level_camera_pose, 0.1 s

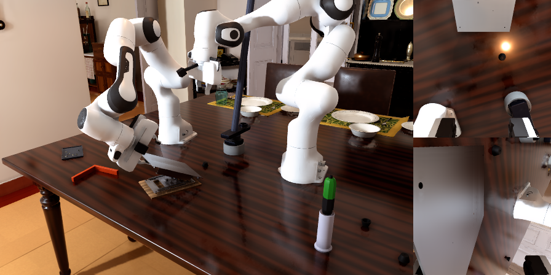R -215 481 1166, 71 60 38, 52 -80 29, 70. L -20 277 1272, -9 100 -5, -48 0 87, 44. Camera 632, -1 35 94, 100 2 0
R446620541571560538552420529070 L495569568491600495452500587044

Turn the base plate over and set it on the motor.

R446620541571560538552420529080
